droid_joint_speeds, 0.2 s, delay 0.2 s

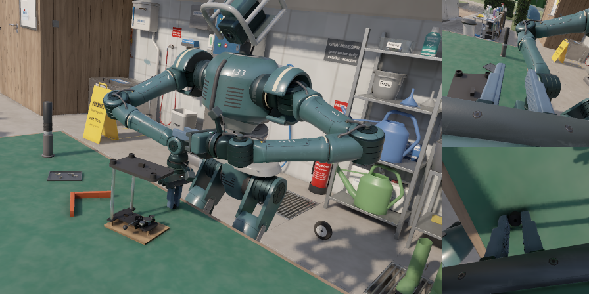R joints 66 16 -105 112 -121 80 12, 282 -5 778, 0 0 -100, 100 0 0, 18. L joints 66 70 -82 117 -7 43 -101, 377 103 1068, 0 -100 -5, -100 0 0, 30. Torso joints 403. Base. Camera 1056 824 1348, -73 -62 -30, -67 73 13

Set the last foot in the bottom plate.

[0.00, 0.00, 0.00, 0.00, 0.00, 0.00, 0.00, 0.87, 0.01, -0.02, 0.00, -0.01, 0.02, 0.00, 0.01, 0.73, 0.000, 0.000, 0.000, 0.00]
